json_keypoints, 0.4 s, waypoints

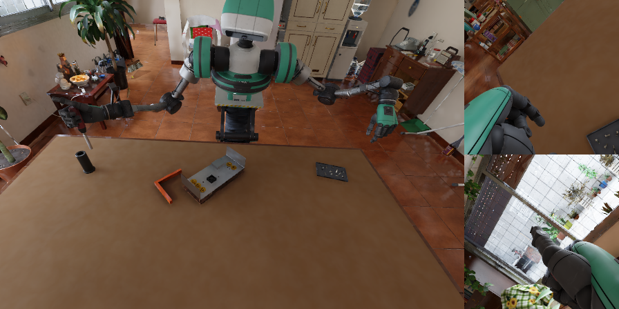R 539 -644 1070, 97 -24 10, -25 -97 7, 0, tips 66 94 79, 22 42 74, 5 36 66, -11 35 66, -29 47 74. L 443 543 1003, 0 0 -100, -99 17 0, 23, tips 15 -20 125, 15 -73 125, 7 -44 75, -9 -40 66, -21 -39 60. Base. Camera 1156 -94 1515, -74 5 -68, 1 100 7
{"right": {"points": [423.1, -614.5, 1058.1, 541.4, -634.0, 1069.0, 536.4, -653.3, 1070.5], "thumb": [66.0, 94.4, 79.4], "index": [22.0, 41.9, 74.4], "middle": [5.0, 35.8, 66.1], "ring": [-11.4, 35.5, 66.5], "little": [-29.0, 46.7, 74.2]}, "left": {"points": [442.4, 543.1, 1122.5, 421.1, 547.1, 1002.5, 463.9, 539.8, 1002.5], "thumb": [15.1, -19.9, 124.6], "index": [14.8, -73.3, 125.2], "middle": [6.5, -43.5, 74.5], "ring": [-9.5, -40.4, 65.6], "little": [-21.3, -39.5, 59.7]}, "base": [0.0, 0.0, 0.000]}

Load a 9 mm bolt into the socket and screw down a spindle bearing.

{"right": {"points": [423.5, -613.9, 1058.9, 541.8, -633.2, 1070.4, 536.8, -652.5, 1072.2], "thumb": [64.0, 95.3, 79.7], "index": [22.5, 42.4, 70.7], "middle": [5.0, 37.3, 62.7], "ring": [-11.5, 35.8, 63.8], "little": [-29.0, 46.3, 72.8]}, "left": {"points": [442.3, 544.0, 1121.4, 421.4, 547.6, 1001.4, 463.4, 540.5, 1001.4], "thumb": [15.2, -20.1, 124.6], "middle": [6.5, -43.6, 74.6], "ring": [-9.5, -40.6, 65.9], "little": [-21.4, -39.5, 59.7]}, "base": [-0.7, 73.2, -0.001]}
